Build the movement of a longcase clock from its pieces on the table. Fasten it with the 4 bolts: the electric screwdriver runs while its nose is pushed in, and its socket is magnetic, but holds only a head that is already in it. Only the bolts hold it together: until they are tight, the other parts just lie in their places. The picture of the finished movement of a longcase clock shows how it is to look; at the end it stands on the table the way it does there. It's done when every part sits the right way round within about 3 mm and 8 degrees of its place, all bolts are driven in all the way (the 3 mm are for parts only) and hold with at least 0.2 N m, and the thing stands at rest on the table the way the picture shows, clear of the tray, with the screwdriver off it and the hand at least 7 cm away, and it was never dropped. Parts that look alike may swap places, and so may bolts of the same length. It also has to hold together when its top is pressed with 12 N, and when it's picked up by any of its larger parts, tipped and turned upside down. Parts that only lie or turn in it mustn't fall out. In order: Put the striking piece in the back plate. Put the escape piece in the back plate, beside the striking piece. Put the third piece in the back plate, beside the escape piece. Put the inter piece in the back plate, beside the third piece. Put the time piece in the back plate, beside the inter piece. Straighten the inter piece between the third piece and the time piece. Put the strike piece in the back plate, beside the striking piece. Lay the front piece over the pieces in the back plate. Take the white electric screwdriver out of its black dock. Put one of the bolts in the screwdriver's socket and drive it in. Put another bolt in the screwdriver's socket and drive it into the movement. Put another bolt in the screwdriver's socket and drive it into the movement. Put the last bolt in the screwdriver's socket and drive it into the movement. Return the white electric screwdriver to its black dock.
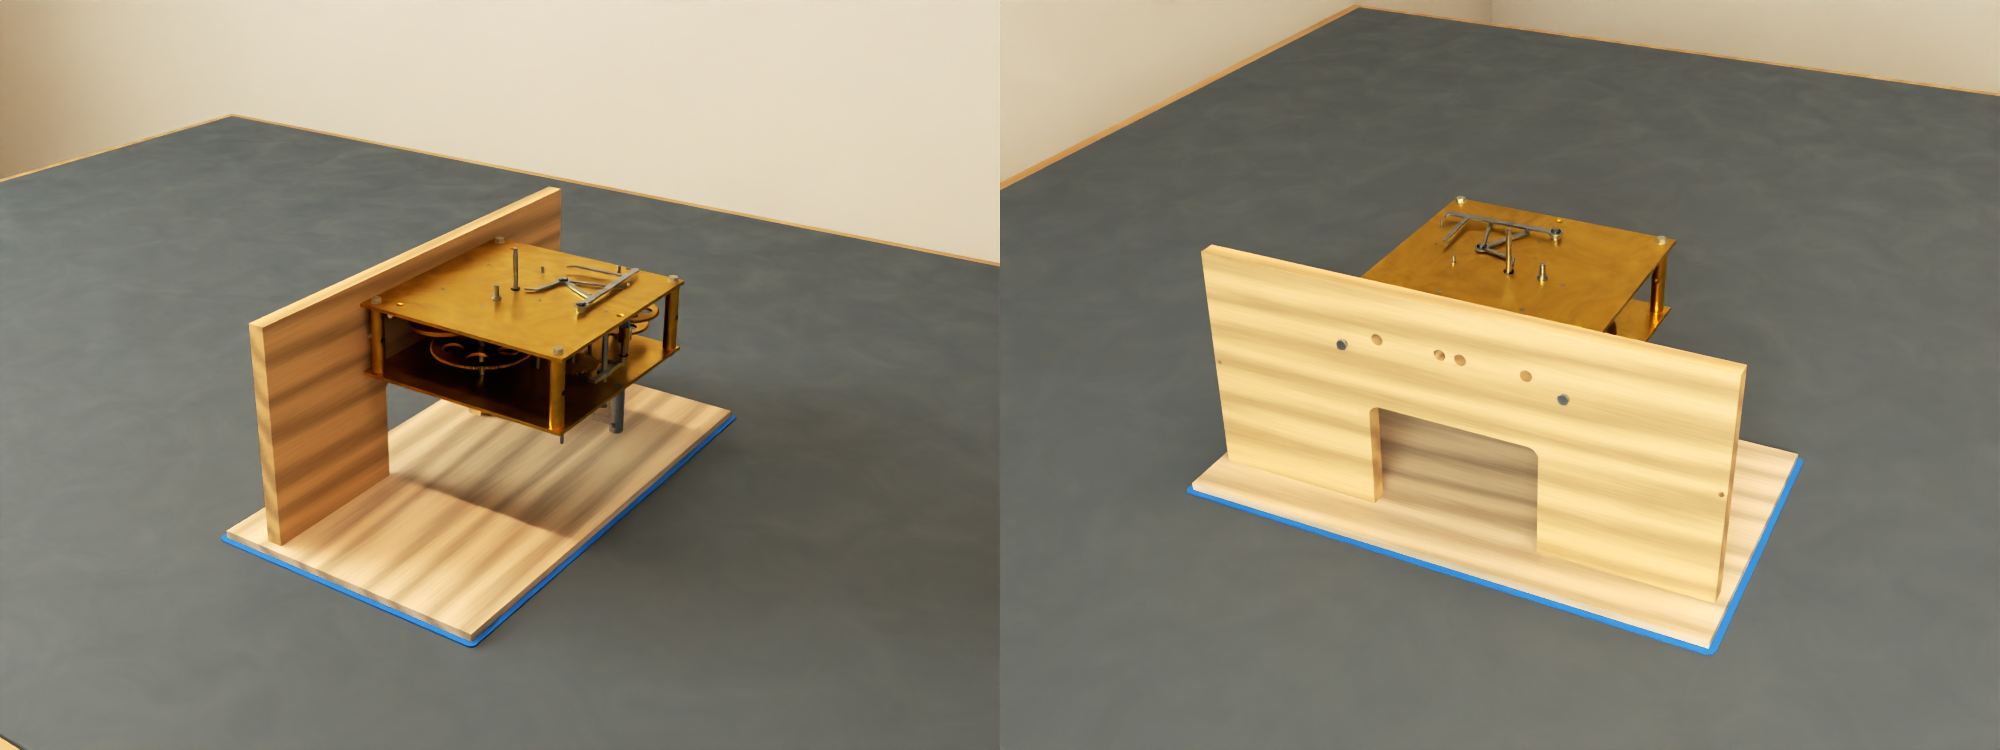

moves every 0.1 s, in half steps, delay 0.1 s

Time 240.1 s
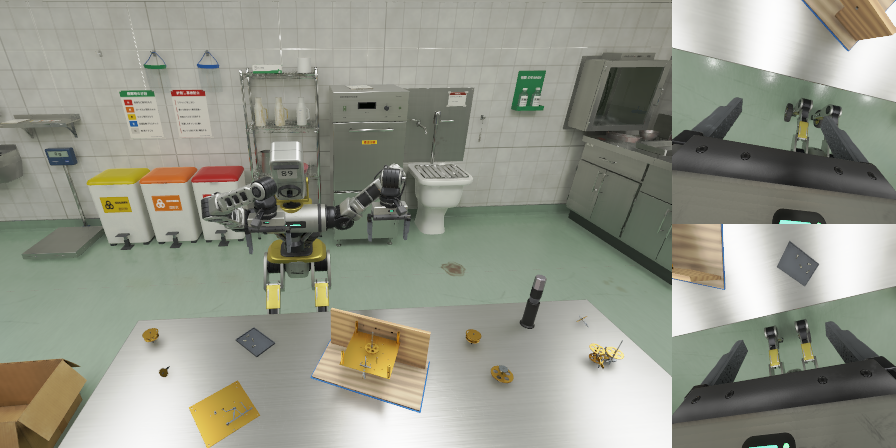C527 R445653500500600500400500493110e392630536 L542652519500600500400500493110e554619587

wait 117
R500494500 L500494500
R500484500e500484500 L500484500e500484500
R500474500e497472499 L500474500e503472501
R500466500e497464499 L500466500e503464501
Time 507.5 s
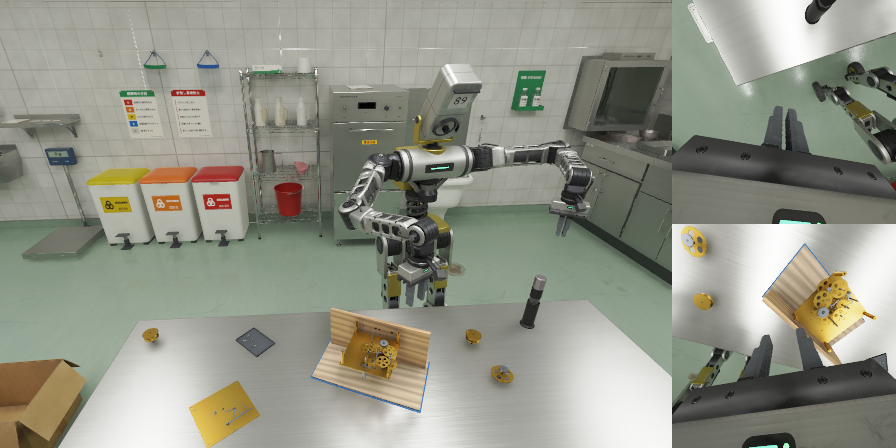C527 R559664450500600501421501439034e516623506 L702657538499600500409500542006e720600608

R494500501 L498500497502502499500 B512501574
R489500502 L497500490 B511501571
R484500500499502498500 L494500487500504500500 B510500566
R480500498499504498500 L495500484 B510500561
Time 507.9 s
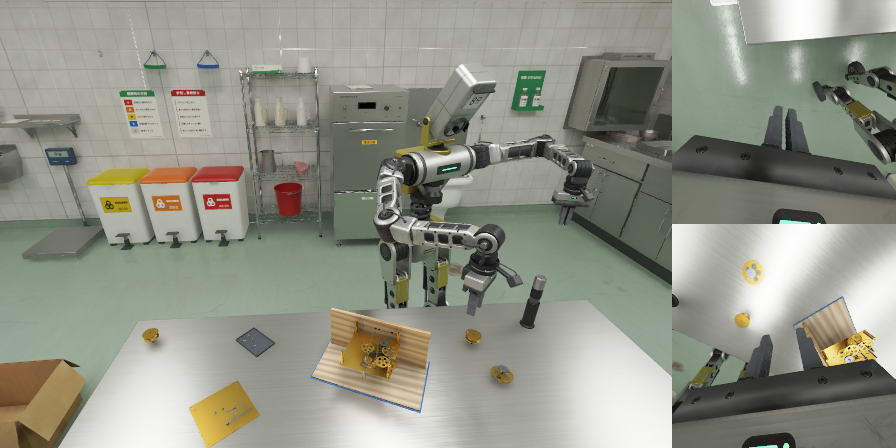C527 R596664442500600501437501422034e542623487 L716657560500600500402500520006e718600632

R476500498500506500500 L494498483500504500500 B509500555
R475500497500506500500 L497500479500506500500e505486478 B508501548
R471500499500504500500 L495500477500506500500 B507501541
R467500496500506500500 L496498474500506500500 B505500534
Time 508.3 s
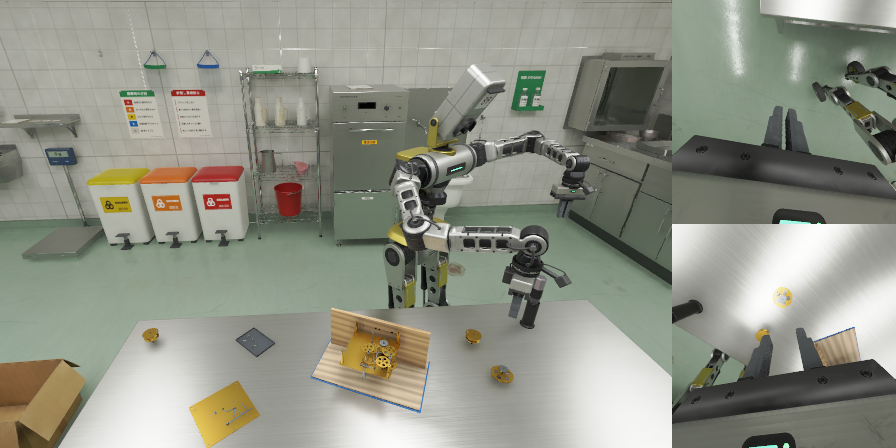C527 R621664441500600501448501415034e560624477 L723657575500600500400500507006e714598647

R465500493500506500500 L495500473500506500500 B504500526
R464500491500506500500 L494500471500506500500 B503500518
R463500492500506500500 L495500468500506500500 B502500510
R463500492500508500500 L496500467500506500500
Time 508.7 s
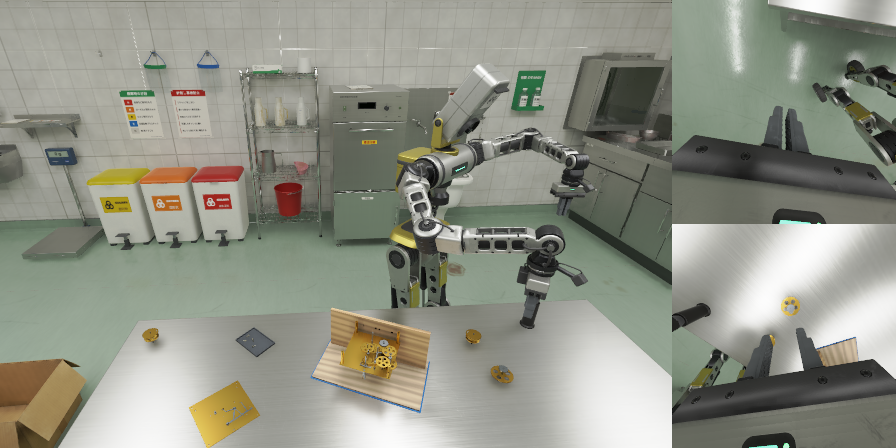C527 R628664441500600501451501413034e565624473 L725657579499600500400500503006e712597650

R465500493 L494500471500506500500
R476500496500504500500 L497500479500504500500
R488500500 L501500490500502500500
R496504500500502500500 L501506497500502500500
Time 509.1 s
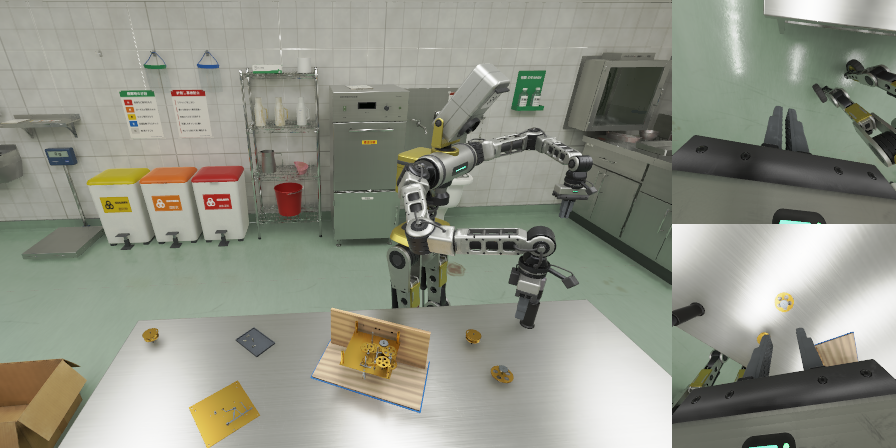C527 R621664439500600500448501415034e559624473 L724657573499600500400499506006e714596644

hold
hold
hold
hold
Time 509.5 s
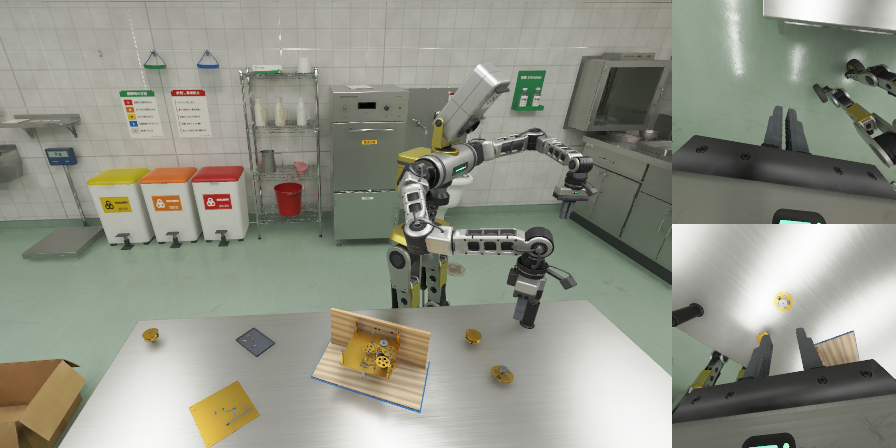C527 R621665440500600500447501415034e558624473 L724657573499600500400499507006e714596644

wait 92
R500506500
R500520500500504500500
R501540502500506500500
R503560501500508500500
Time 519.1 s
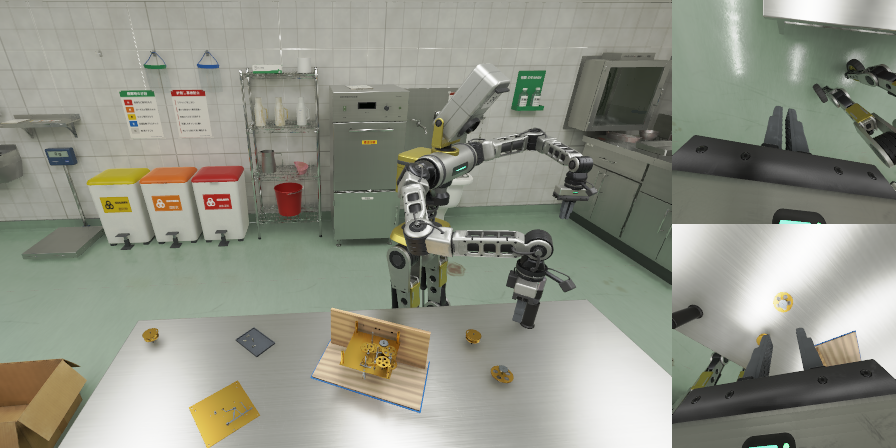C527 R621668440500600500446501416034e558625473 L724657573499600500400499507006e714596644

R503574501501510502500
R500582500501510502500
R500584500500510500500
R504584502500510500500
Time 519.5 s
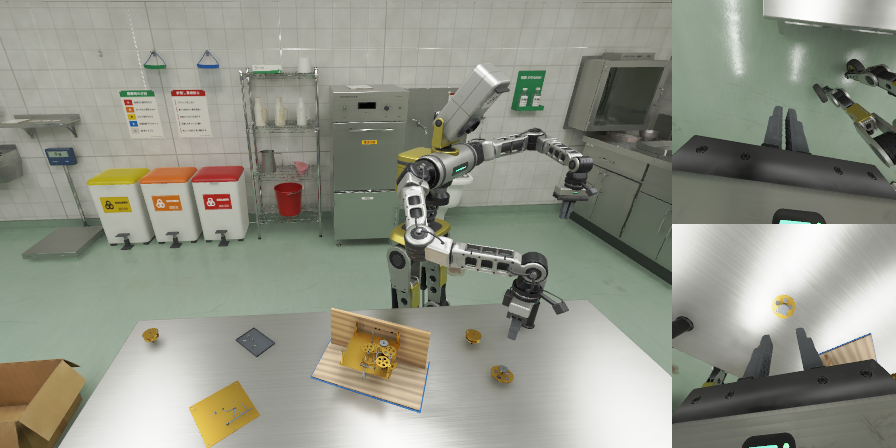C527 R621685440499600501440501420034e559630475 L724657573499600500400499507006e714596644

R502580503500510500500
R501574502500508500500
R499564503500506500500
R498554501
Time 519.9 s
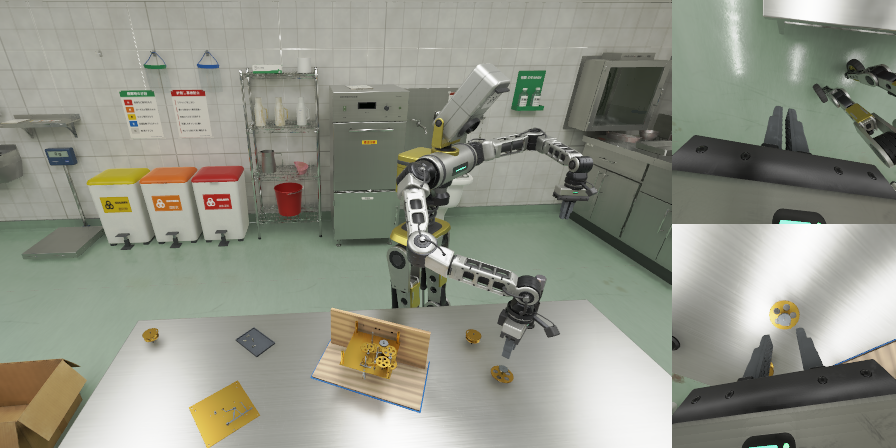C527 R622702440499600502434501424034e561637477 L724657573499600500400499507006e714596644

R499544498
R501534497
R500520500
R500508500
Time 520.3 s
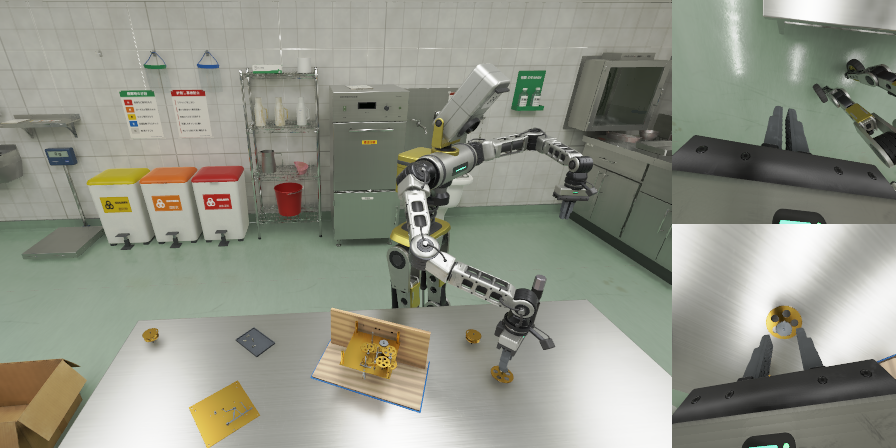C527 R622711440499600502434501425034e564641479 L724657573499600500400499507006e714596644

hold
hold
hold
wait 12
R499510498
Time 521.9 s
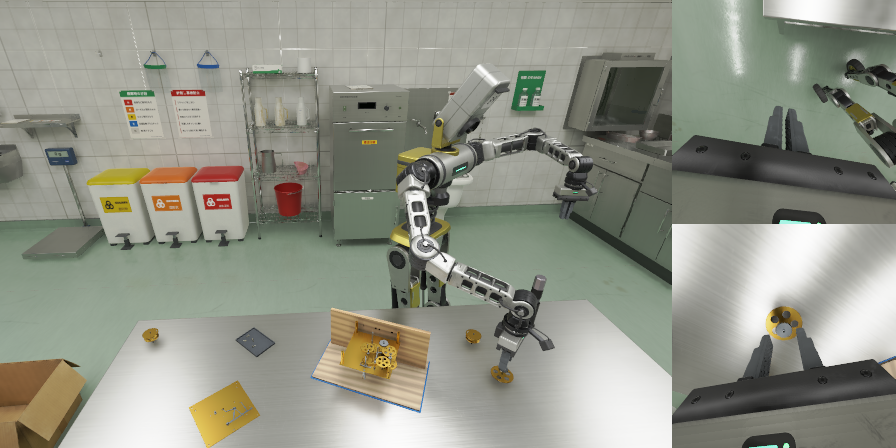C527 R622712440499600501434501425034e564641479 L724657573499600500400499507006e714596644

R499522498499502498500
R500524500
R502518499
R502514499
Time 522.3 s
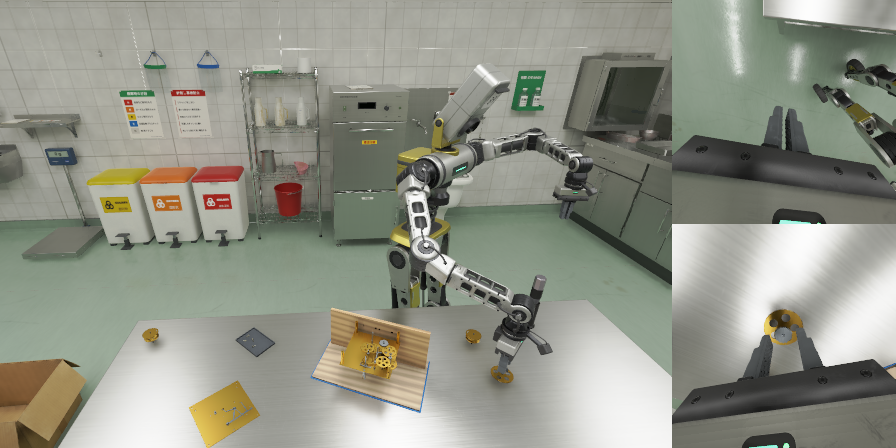C527 R622715440500600501433501426034e564643480 L724657573499600500400499507006e714596644

R501512502
R501508502
hold
hold
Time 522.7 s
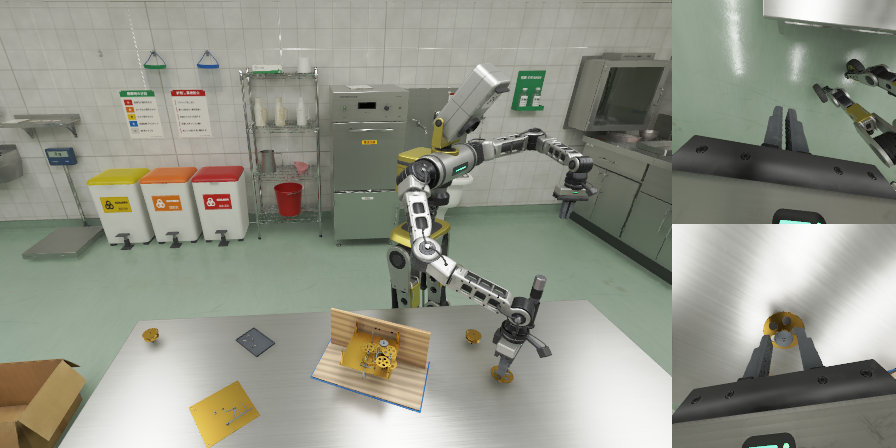C527 R622718440500600501433501426034e566644481 L724657573499600500400499507006e714596644

R500500500500500500466
hold
hold
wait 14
R502492499
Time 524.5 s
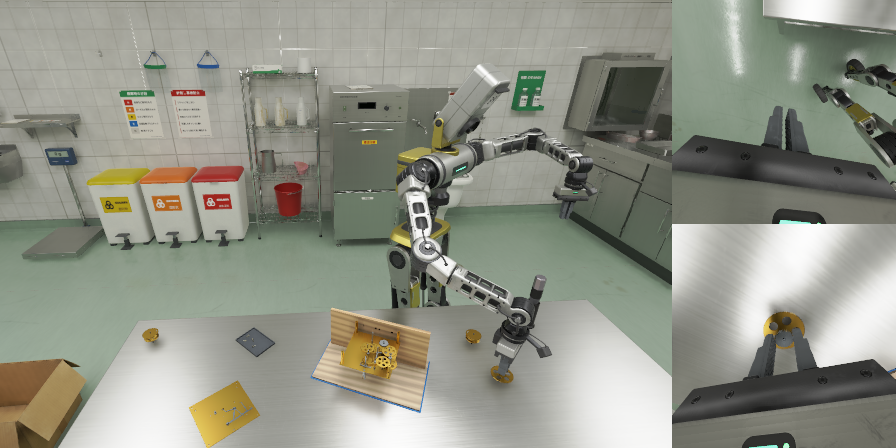C527 R622718440500600501433501426025e566644481 L724657573499600500400499507006e714596644

R501480497e493486492
R501462497
R500450500
R500452500
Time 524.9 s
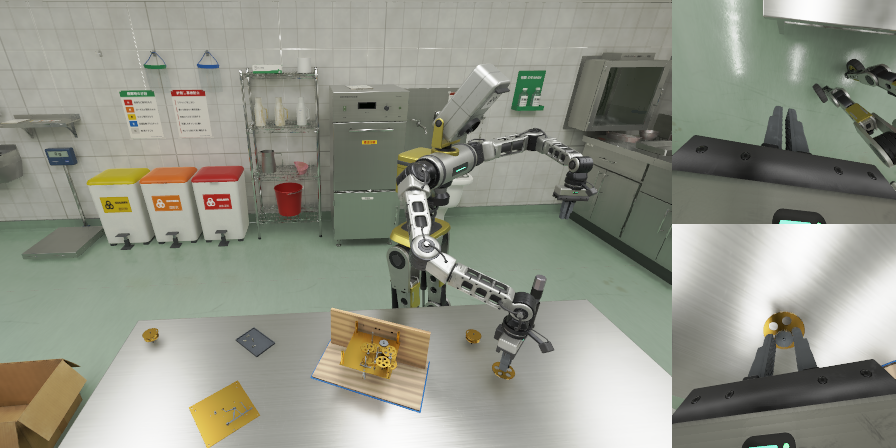C527 R622712440500600501433501426025e564641479 L724657573499600500400499507006e714596644

R500462500
R502478499
R500492500
hold
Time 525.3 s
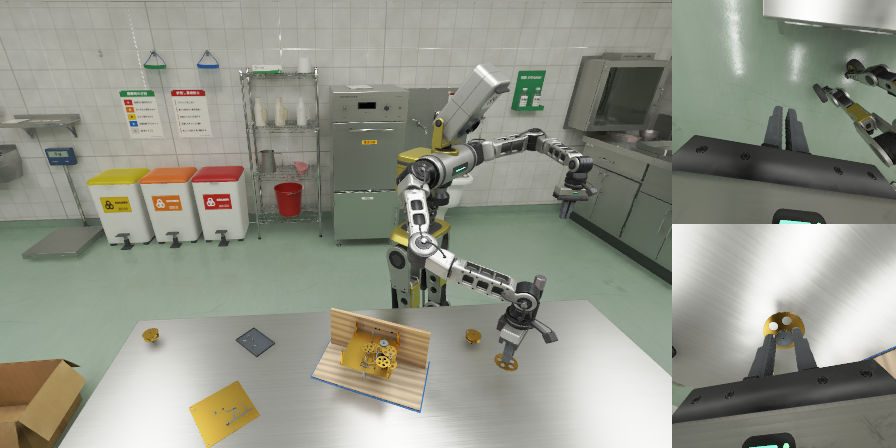C527 R622705440500600501433501426025e562639478 L724657573499600500400499507006e714596644

hold
hold
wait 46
R499498498500496500500
R492484498499476498500
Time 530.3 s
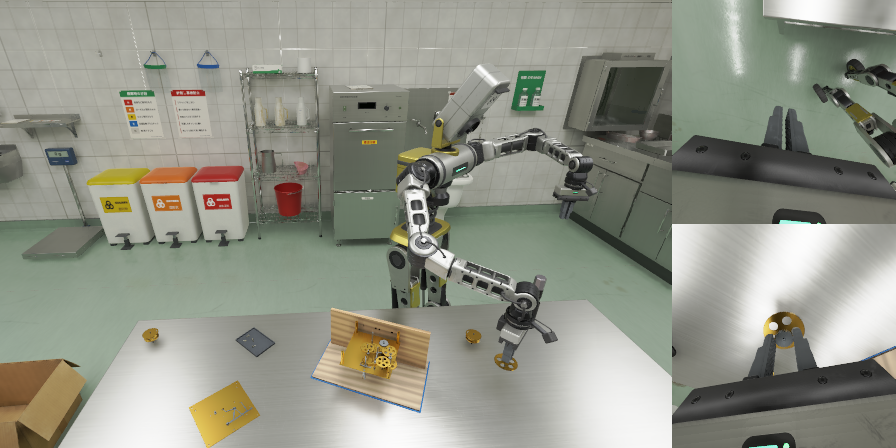C527 R622705440500600501434501425025e562639478 L724657573499600500400499507006e714596644

R484466496499454498500
R477454493501438497500
R474448492501428497500
R473446493501422497500
